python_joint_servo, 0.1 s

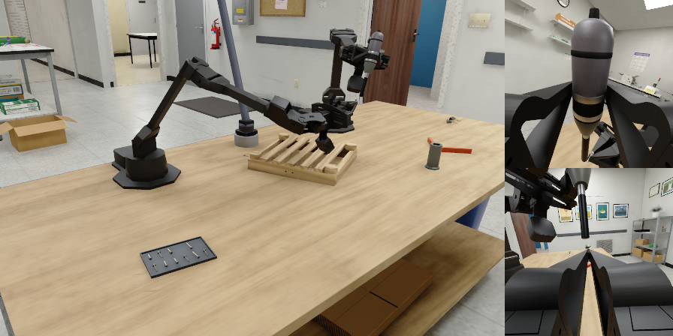R joints 34 36 76 118 57 56, 506 8 251, 14 98 15, 99 -14 0, 2. L joints 42 9 92 1 -21 11, 509 71 394, 74 -65 18, -67 -71 21, 35. Camera 1199 -961 512, -71 59 -37, 64 77 0
right.servo_j([0.588, 0.633, 1.330, 2.061, 0.992, 0.972])
right.gripper.move(0.002)
left.servo_j([0.728, 0.157, 1.603, 0.013, -0.365, 0.200])
left.gripper.move(0.035)

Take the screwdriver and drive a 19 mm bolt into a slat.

right.servo_j([0.645, 0.607, 1.349, 2.004, 0.782, 1.004])
right.gripper.move(0.000)
left.servo_j([0.746, 0.174, 1.547, 0.019, -0.220, 0.059])
left.gripper.move(0.025)
